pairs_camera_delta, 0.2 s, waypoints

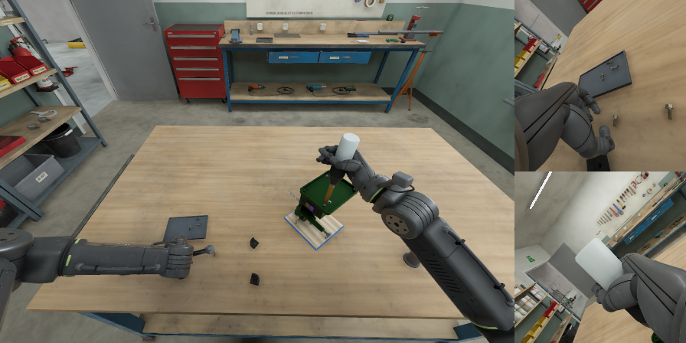R 153 -40 472, -94 -25 24, 34 -71 62, 0, tips 15 44 98, 17 47 105, 4 35 100, -11 44 104, -24 55 93. L -227 271 658, 0 72 69, 51 59 -62, 12, tips 15 -22 90, 15 -57 91, 5 -37 62, -9 -34 55, -18 -33 50. Base. Camera 672, 0 -72 -69

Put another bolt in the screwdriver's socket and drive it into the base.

R: position x=-2 y=+0 z=+2 rotation rx=-0.8 ry=+0.6 rz=-0.7 thumb thumb_x=+7 thumb_y=+27 thumb_z=-21 index index_x=-1 index_y=-30 index_z=-18 middle middle_x=+0 middle_y=+0 middle_z=+0 ring ring_x=+0 ring_y=+0 ring_z=+0 little little_x=+1 little_y=-2 little_z=+0 | L: position x=+10 y=+13 z=+18 rotation rx=-0.1 ry=-2.5 rz=-2.4 grip=-1 thumb thumb_x=+0 thumb_y=+0 thumb_z=+0 index index_x=+0 index_y=+1 index_z=+0 middle middle_x=+0 middle_y=-1 middle_z=+0 ring ring_x=+0 ring_y=+0 ring_z=-1 little little_x=+0 little_y=+0 little_z=+0 | base forward=+0 left=+1 turn_left=+0.0
